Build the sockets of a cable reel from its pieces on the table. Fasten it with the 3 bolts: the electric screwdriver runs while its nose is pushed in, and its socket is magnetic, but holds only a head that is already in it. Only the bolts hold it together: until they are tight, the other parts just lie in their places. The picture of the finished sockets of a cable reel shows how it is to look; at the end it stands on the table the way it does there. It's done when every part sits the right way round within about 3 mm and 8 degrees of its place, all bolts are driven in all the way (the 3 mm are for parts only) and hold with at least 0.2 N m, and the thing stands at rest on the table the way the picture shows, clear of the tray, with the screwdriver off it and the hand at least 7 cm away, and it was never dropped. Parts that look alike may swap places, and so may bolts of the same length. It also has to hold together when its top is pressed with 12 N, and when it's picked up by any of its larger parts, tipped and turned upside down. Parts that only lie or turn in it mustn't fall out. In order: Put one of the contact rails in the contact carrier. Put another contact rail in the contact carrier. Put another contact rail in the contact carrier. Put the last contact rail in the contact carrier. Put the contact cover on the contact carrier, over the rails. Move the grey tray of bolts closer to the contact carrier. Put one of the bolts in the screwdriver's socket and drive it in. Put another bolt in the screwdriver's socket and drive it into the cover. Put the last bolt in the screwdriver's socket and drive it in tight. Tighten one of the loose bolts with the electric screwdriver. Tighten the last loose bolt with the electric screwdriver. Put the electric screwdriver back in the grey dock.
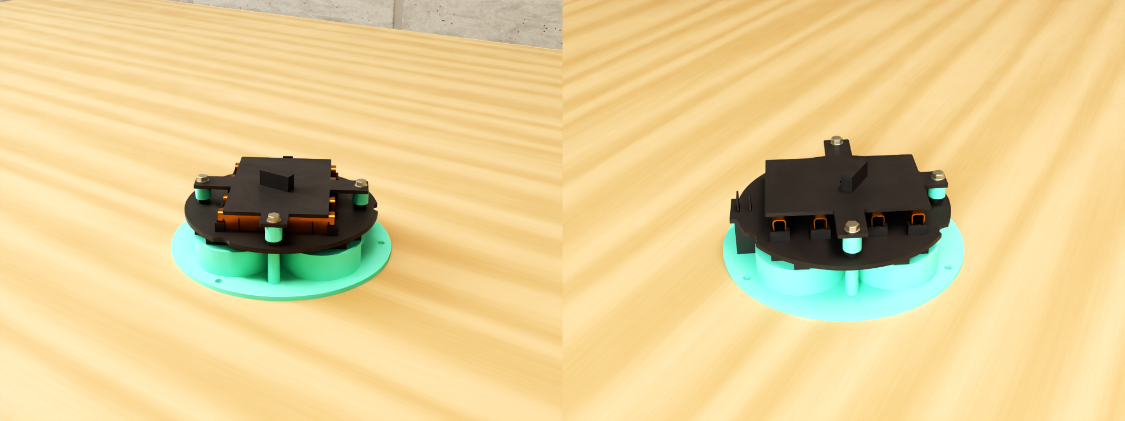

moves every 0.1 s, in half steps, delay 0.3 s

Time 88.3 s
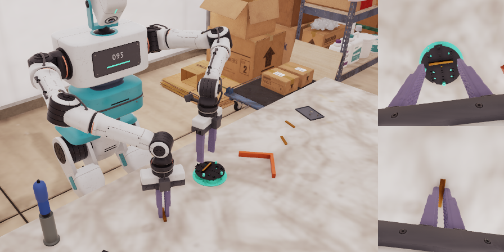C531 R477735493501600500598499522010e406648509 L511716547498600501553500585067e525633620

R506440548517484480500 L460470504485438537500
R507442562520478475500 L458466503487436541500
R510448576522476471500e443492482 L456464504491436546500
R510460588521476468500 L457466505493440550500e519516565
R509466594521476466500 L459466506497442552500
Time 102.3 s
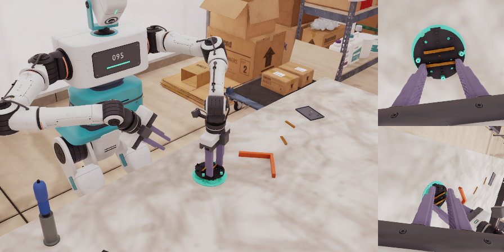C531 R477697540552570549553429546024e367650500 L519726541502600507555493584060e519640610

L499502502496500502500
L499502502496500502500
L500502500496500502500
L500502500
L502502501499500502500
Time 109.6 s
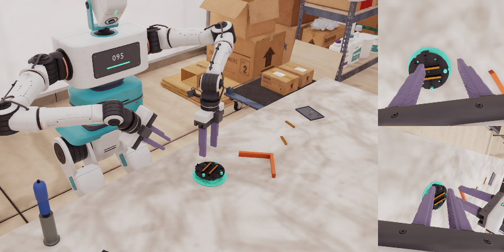C531 R477697540552570549553429546024e367650500 L514716556499600500555501584067e529631629

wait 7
B500500501
R503500502500498500500 L502500504 B500500507
R509500508500496500500 L509500512500496500500 B500500515
R517500515500496500500 L515500521500494500500 B500500523
R520500517500494500500 L515500525500494500500 B500500531
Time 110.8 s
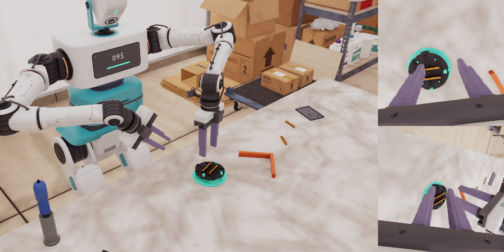C531 R477697540552570549553429546024e367650500 L514716556499600500555500584067e529631629

R519500519500492500500 L514500527500494500500 B500500539
R518500520500494500500 L513500529500492500500 B500500546
R516500519500494500500 L511500528502492501500 B500500552
R515500518498494499500 L511500525502494501500 B500500558
R513500517498494499500 L507500523500496500500 B500500563
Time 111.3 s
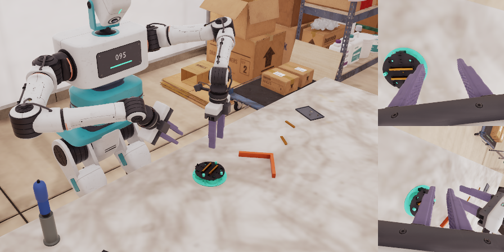C531 R487697549546570555546428552024e386651497 L522716570499600500544500590067e530631647

R512498519500496500500 L504500524500496500500 B500500568
R509498517500496500500 L505500522500494500500 B500500572
R507500516500496500500 L503500518 B500500576
R504500512500496500500 L500500516500496500500 B500500579
R503500511 L499500513 B500500580
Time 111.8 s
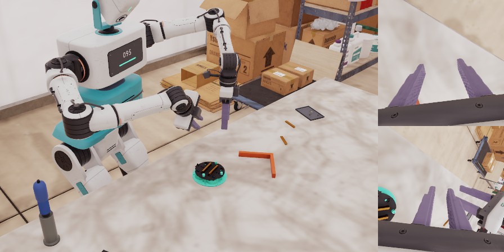C531 R507697578527570566528429564024e422652499 L534716609499600500514500599067e522631682

R502500508 L499500509 B500500581
L500500504 B500500581
R499500502 L499500502 B500500580
R500500500 B500500578
R500500496 L500500496 B500500576
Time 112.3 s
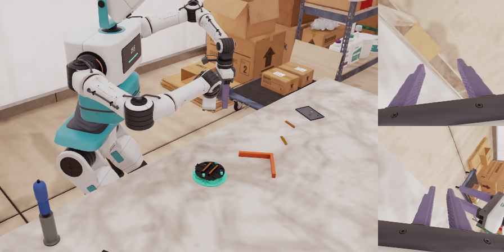C531 R518697614503570571506429570024e463652513 L533716652499600499481500598067e499631718

R500500493 L502500492 B500500573
R501500491500502500500 L504500489502502501500 B500500569
R503500488500504500500 L507498488e511492486 B500500564
R505500484500504500500 L509498485500504500500 B500500558
R504500481501504498500 L510500483500506500500 B500500552
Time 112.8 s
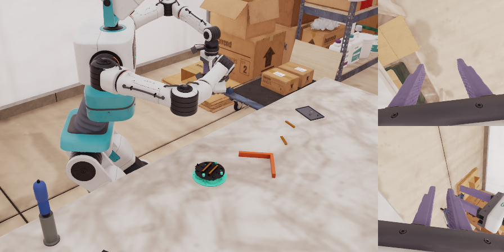C531 R517697647482570569485429568024e494652534 L520716688499600499453500588067e468631741

R505500480501506498500 L513502482500506500500 B500500546
R508500479500506500500 L514500480 B500500539
R508500479500506500500e493492477 L518500478500506500500 B500500531
R509500477500506500500 L519500476500508500500 B500500523
R511500474500506500500 L519500476501506498500 B500500515
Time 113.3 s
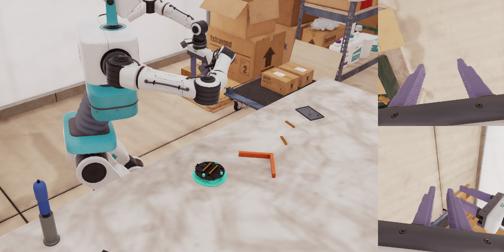C531 R512697667471570565472429564024e511652550 L508716707499600499438500579067e447631748

R511500474500506500500 L519500476501506498500 B500500507
R508500475500506500500 L519500476500506500500 B506500502
R508500479500506500500 L517500480500506500500 B520500500
R507502488501504503500 L513502489500504500500 B535500500
R508504495 L509504496 B546500500
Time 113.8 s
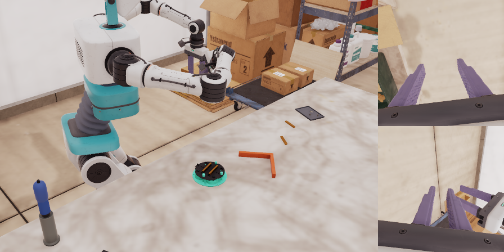C531 R511697669470570564471429564024e515651552 L506716709499600499436500577067e443631747

B547500500
L501500498 B541500500
B527500500
B510500499
R498496496499502497500 L499496495500502500500 B500500495
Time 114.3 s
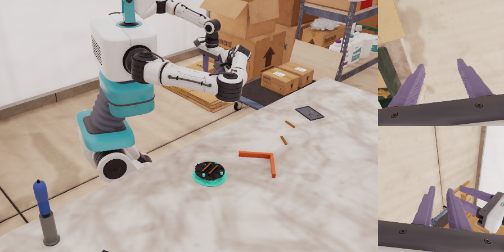C531 R530697673471570566474428565024e531651555 L526716713499600499439500579067e463631752

R500496488499504497500 L504496489500504500500 B497500487
R507500481500506500500 L515500483500506500500 B499500477
R509502473502506501500 L519502476500506500500 B500500468
R508500472500506500500 L517500471500506500500e522496476 B500500461
R507500474500508500500 L515500472500508500500 B500500454
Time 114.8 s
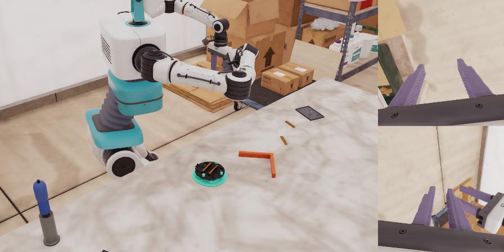C531 R537697672474570566475429566024e535651555 L535716713499600499441500581067e473632753

R505500473500508500500 L515498474501508498500 B501500446
R505500473500506500500 L514500473501506498500 B501500439
R503500476500506500500 L511500474500506500500 B500500434
R499500478 L507500476500506500500 B500500430
R497500482500504500500 L505500480 B500500426
